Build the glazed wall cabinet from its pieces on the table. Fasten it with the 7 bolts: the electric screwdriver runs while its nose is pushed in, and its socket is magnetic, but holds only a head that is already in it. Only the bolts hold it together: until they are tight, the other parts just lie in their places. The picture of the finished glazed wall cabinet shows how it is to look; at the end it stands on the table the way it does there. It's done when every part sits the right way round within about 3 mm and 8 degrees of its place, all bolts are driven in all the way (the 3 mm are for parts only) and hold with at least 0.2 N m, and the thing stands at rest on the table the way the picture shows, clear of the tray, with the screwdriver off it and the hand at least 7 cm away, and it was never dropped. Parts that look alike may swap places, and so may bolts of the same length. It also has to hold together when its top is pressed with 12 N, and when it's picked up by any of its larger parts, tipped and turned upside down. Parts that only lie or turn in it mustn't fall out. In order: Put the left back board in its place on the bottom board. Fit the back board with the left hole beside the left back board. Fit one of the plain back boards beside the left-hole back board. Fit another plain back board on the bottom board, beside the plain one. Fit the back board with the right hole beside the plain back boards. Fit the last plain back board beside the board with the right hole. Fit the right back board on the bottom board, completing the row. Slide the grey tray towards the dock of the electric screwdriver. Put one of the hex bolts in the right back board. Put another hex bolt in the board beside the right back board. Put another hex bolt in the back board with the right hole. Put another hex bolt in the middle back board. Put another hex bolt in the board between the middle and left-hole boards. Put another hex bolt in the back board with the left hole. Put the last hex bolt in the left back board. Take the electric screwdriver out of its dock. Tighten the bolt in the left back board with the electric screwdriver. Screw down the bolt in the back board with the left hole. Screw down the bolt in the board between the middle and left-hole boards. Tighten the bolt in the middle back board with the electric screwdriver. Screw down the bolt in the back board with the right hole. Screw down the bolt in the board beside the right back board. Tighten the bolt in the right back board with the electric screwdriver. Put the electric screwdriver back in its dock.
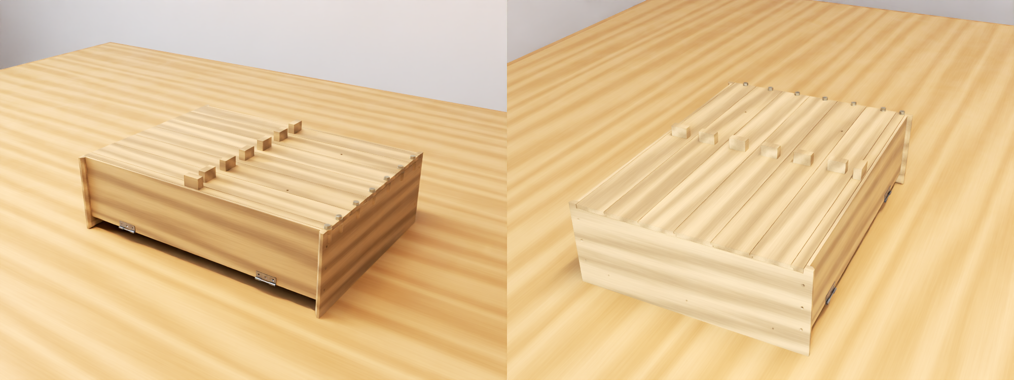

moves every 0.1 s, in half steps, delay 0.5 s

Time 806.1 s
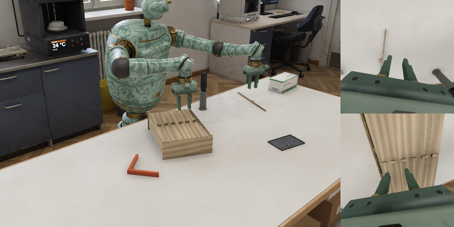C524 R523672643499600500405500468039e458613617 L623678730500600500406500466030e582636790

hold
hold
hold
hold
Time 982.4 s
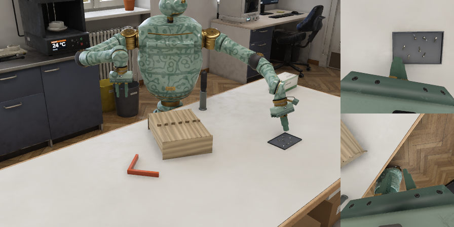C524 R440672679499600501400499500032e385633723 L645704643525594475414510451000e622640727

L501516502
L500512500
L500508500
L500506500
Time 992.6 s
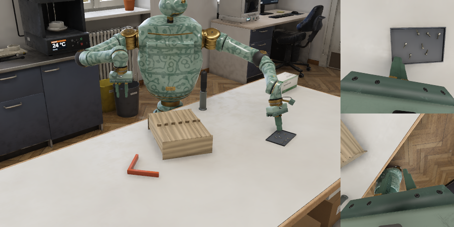C524 R440672679499600501400499500032e385633723 L640709655517595474418499442000e630639740

L485508535508506503500
L483506536508506503500
L482506539509508504500
L478506541509508504500
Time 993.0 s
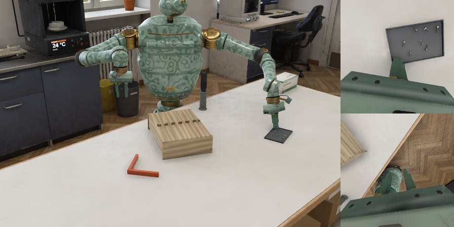C524 R440672679499600501400499500032e385633723 L637709662514596476416499446000e633637745

L477508539508508503500
L477508539508508503500
L479508538509506504500
L480508535509506504500
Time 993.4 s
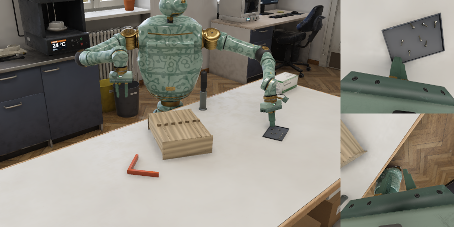C524 R440672679499600501400499500032e385633723 L634709667512597478414500449000e635636747

L478502536509506504500
L476502535509506504500
L475502534509508504500
L475504534509508504500
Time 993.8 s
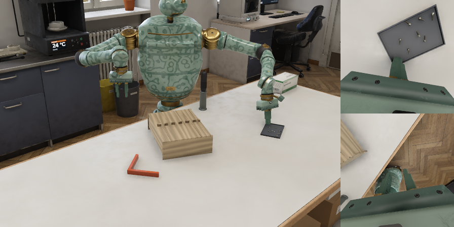C524 R440672679499600501400499500032e385633723 L631709673510598481411500454000e637634751

L474510532506508503500
L473504530506506503500
L475502529508506503500
L474502527506506503500
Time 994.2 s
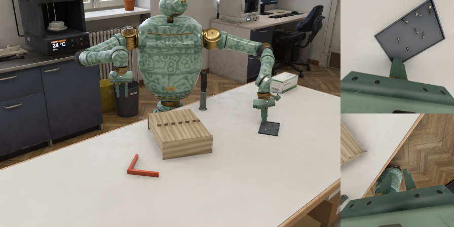C524 R440672679499600501400499500032e385633723 L626709680507599485409500458000e638632755

L472508528506508503500
L470508529506508503500
L467508533508508503500
L467508533509506504500
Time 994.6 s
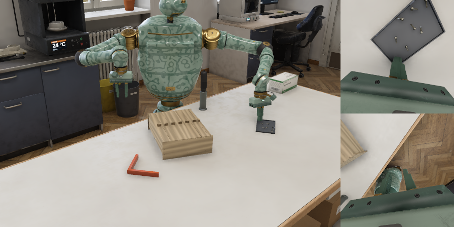C524 R440672679499600501400499500032e385633723 L622709684505599489408500462000e639631757

L467508531506506503500
L468508530505508502500
L469508527504506503500
L471506526504506503500
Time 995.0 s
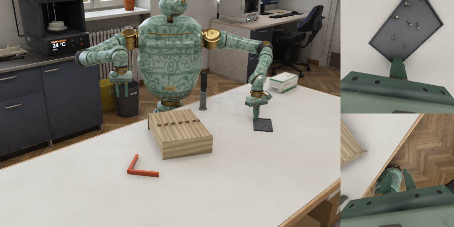C524 R440672679499600501400499500032e385633723 L617710689504600491406500467000e639630758

L468506526504506503500
L465506527504508503500
L462506527504508503500
L462506527504506503500
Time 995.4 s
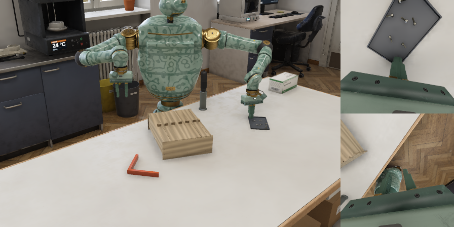C524 R440672679499600501400499500032e385633723 L612710693503600493405501470000e639630759

L464506526502506504500
L466506525502506504500
L466506525504506503500
L466504525503506501500
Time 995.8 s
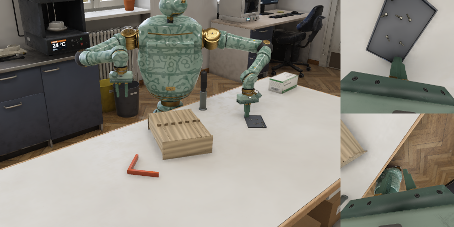C524 R440672679499600501400499500032e385633723 L607710697502600494403501475000e639629760

L461504525502508504500
L461504525502508504500
L460504523504506503500
L462504522504506503500
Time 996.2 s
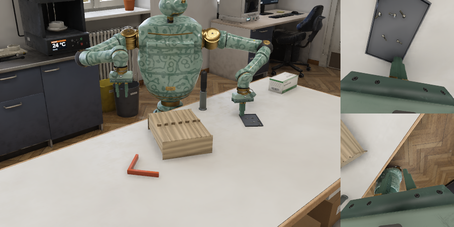C524 R440672679499600501400499500032e385633723 L600710702502600494402501479000e639630760

L464504521502506504500
L464504521502506504500
L461504520504506503500
L459504521504506503500
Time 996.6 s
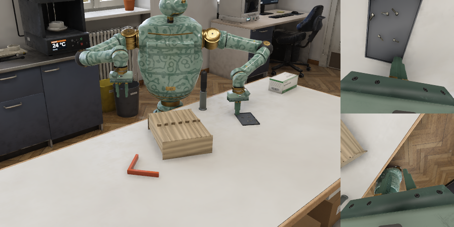C524 R440672679499600501400499500032e385633723 L595710705502600493401501483000e639630760

L457504520503508505500
L459504517502508504500e493510483
L464504514
hold
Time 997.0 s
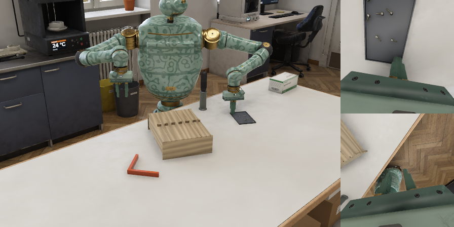C524 R440672679499600501400499500032e385633723 L589710708502600493401501487000e639632758

L488504506502502504500
hold
hold
hold
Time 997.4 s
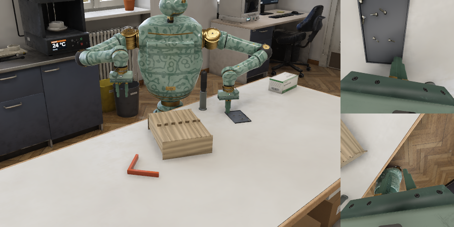C524 R440672679499600501400499500032e385632723 L582710711502600494400501491000e637635755

hold
hold
hold
hold
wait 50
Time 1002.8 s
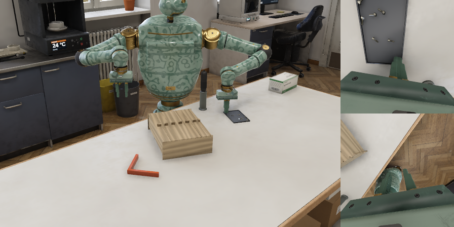C524 R440672679499600501400499500032e385633723 L581710711501600494400501491000e637635755

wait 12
L493502504
L496496505
L497484504
L500472500
L500472500
L502486499
hold
hold
hold
hold
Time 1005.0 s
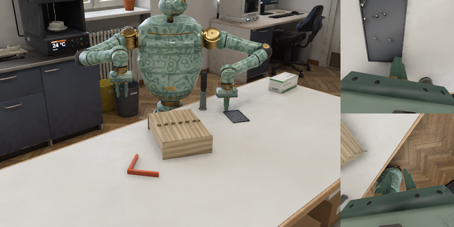C524 R440672679499600501400499500032e385633723 L581706711501600494400500492000e638633755

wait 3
R501492502 L499490503
R501478502e499470503 L499478503
R499464503e500450509 L500464500
R499450503e502438512 L500452500
R499444503e504434512 L499444503e494460514
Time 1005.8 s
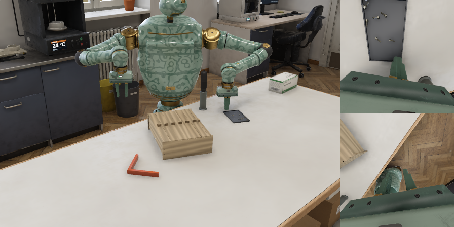C524 R440672679499600501400499500032e385633723 L581705711500600494400500492000e638633755

R500438500498500501500e506428512 L501438502e495456516
R500434500e507424514 L501434502500500500500e494446514
R501434502e510424515 L500434500e491442514
R500438500e513430516 L500438500e489444513
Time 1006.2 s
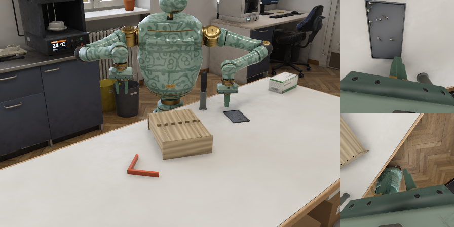C524 R440665680499600501400499500032e385623725 L581698711500600494400500492000e638627756

R500444500e513438516 L500444500e489450513
R500454500502500499500e512448514 L500456500e487458514
R500468500e511462512 L498468501e488468511
R500484500e510478511 L498482501e489482508
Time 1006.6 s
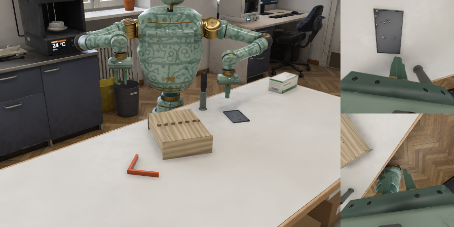C524 R440651680499600500400499500032e386607726 L581684711500600494400500492000e637616759

R500496500
L500500500
hold
L502496499500500500500
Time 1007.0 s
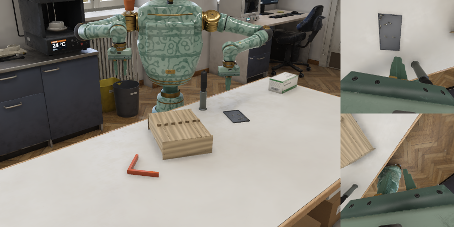C524 R440642680499600501400499500032e387598727 L581675711500600494400500492000e637609760

hold
hold
hold
hold
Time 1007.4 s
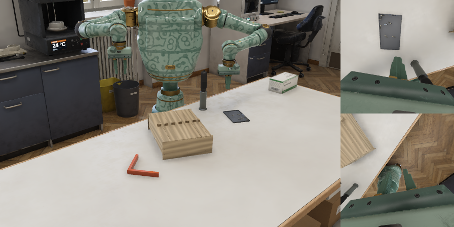C524 R440641679499600501400499500032e388595728 L581674711500600494400500492000e636607760

hold
L498498501
hold
hold
hold
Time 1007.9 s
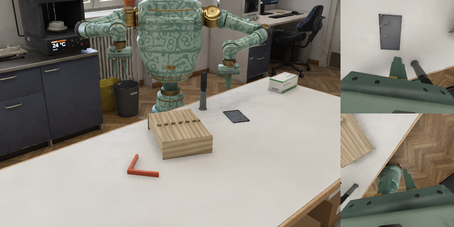C524 R440641679499600501400499500032e388595728 L581673711500600495400500492000e636607760

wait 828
L502502499502504499500
L504506495506512495500
L507510492511522487514
L510514488515534481507
L513518486519542476500
L516518483524548472495
L518520482525552471507
L518520482525552471500
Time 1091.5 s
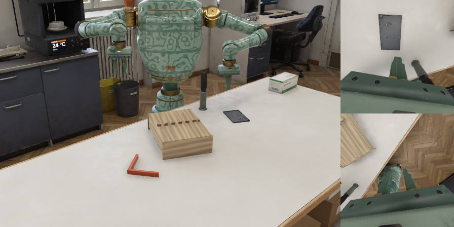C524 R440641679499600501400499500032e388595728 L582674711502600497400502496000e635608759

L517520480523552470503
L517520477523552470500
L519520476524552469504
L518518475524552472500
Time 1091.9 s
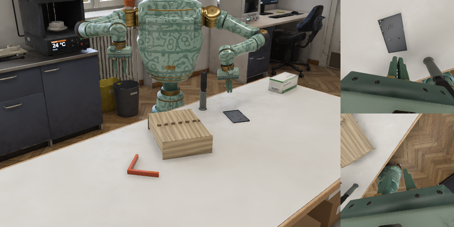C524 R440641679499600501400499500032e388595728 L585678707522597509407518531011e627614746

L517518476524552472503
L515520476523552470500e463516472
L516520474523552470503e466508473
L516520474524552472500e469506476
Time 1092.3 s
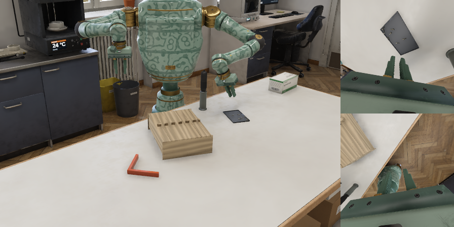C524 R440641679499600501400499500032e388595728 L588682703543589512427526563014e621618739

L516520474524552472500
L513520473524552472500
L512526476520548474500
L509540482515536481500
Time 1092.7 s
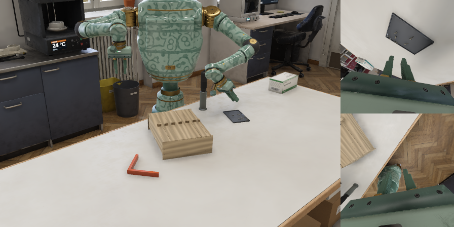C524 R440641679499600501400499500032e388595728 L592687697567574505468523592024e611622731

L506550490510524488505
L503546496
L500536500500504500497
hold
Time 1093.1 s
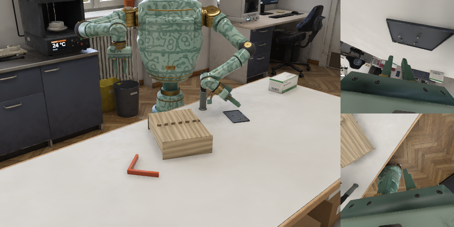C524 R440641679499600501400499500032e388595728 L595691691579560491504510599024e606625729

hold
hold
hold
hold
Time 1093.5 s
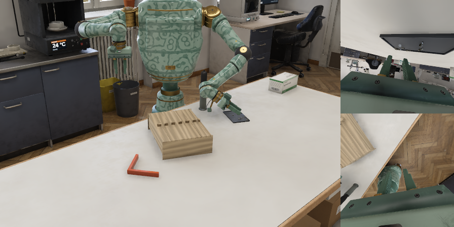C524 R440641679499600501400499500032e388595728 L596701688583553480523501597029e601631730

hold
hold
hold
hold
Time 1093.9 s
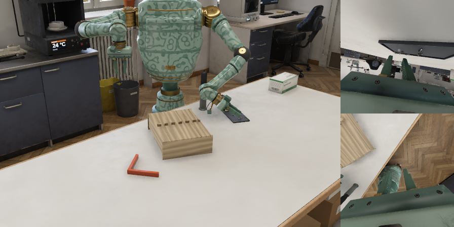C524 R440641679499600501400499500032e388595728 L596703689582553480523501597026e601631731

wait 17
L500500500
hold
hold
hold
L499500503500500500488
L500506500
L502514499
L502518499
L502516499
L500512500
L498508501
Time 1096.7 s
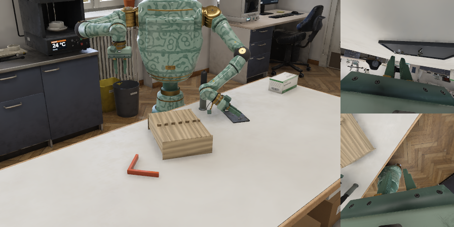C524 R440641679499600501400499500032e388595728 L596703689582553480523501597014e601632731

L498508501
L500506500
hold
hold
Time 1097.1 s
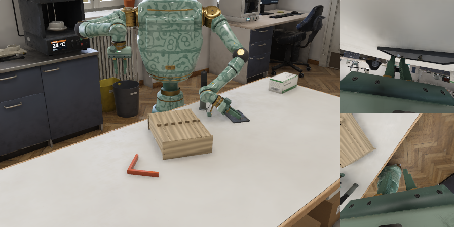C524 R440641679499600501400499500032e388595728 L596707688582553480523501597014e599633731

hold
hold
hold
hold
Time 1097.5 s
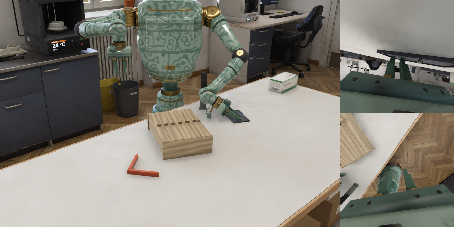C524 R440641679499600501400499500032e388595728 L596708688582553480523501597014e598634731

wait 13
L501502502500500500486
hold
hold
hold
L501500502
L501490502
L499474503501500502500
L491454500497494504500
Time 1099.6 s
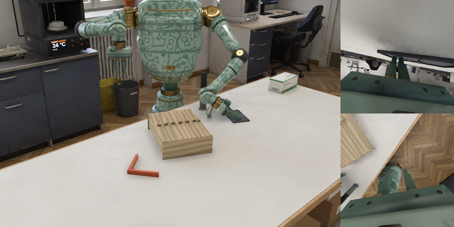C524 R440641679499600501400499500032e388595728 L596708688583553480523501597006e598634731

L481442499491486509500
L465450498483474516500e502478486
L447468498474464523500
L436478495469458527500
L434482494470456529500
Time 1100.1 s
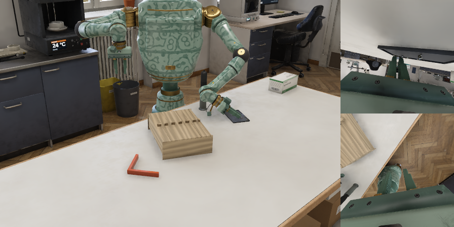C524 R440641679499600501400499500032e388595728 L596704688582554480523501597006e600633731

L435482493471454531500
L437480492469456532500
L439480491468456530500
L436480490470456529500
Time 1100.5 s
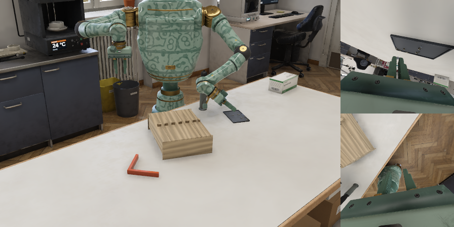C524 R440641679499600501400499500032e388595728 L587695688577562488502518598006e601629728

L435480491471456531500
L435478491469458532500
L436478490468458530500
L436482490470456529500
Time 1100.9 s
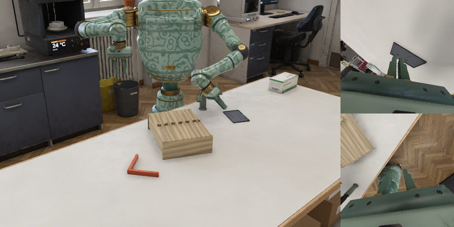C524 R440641679499600501400499500032e388595728 L572691686562578495460537584006e597626724

L434482490470456529500
L434480490468458530500
L434476490469458532500
L434476490469456532500
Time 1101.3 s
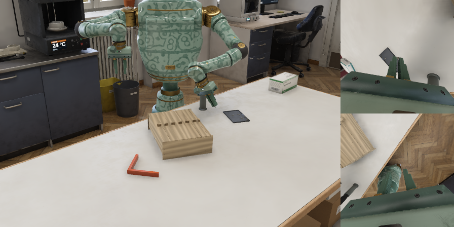C524 R440641679499600501400499500032e388595728 L559687684547588494431540561006e596624722

L435476489468456530500
L437476488470458529500
L442482488470460529500
L449494488473464526500e481528507
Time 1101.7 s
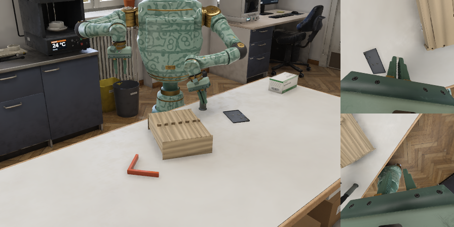C524 R440641679499600501400499500032e388595728 L544682681527595485407530521006e594624721

L465514493482476518500
L484532495491490509500
L496532497496498502500
L500522500
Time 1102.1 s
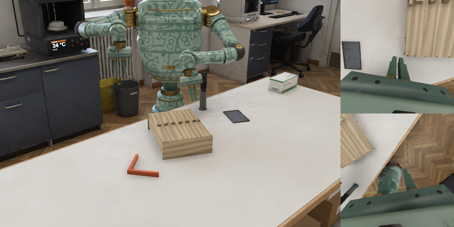C524 R440641679499600501400499500032e388595728 L532678679515595472401512489006e592625721

L501510502
hold
hold
hold
